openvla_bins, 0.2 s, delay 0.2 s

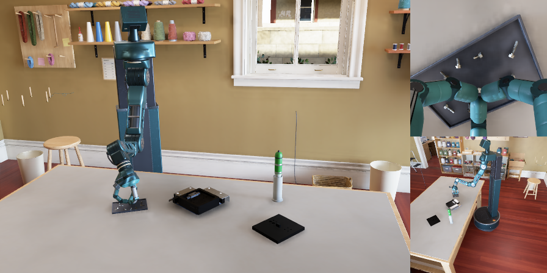R -327 288 1664, 2 95 30, -68 -21 70, 5, tips 0 -10 136, 11 6 135, -9 5 136. Base. Camera 1548, -3 -95 -30

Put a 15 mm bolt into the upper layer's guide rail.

128 128 128 128 128 128 22 128 128 128 127 127 128 128 128 128 128 128 128
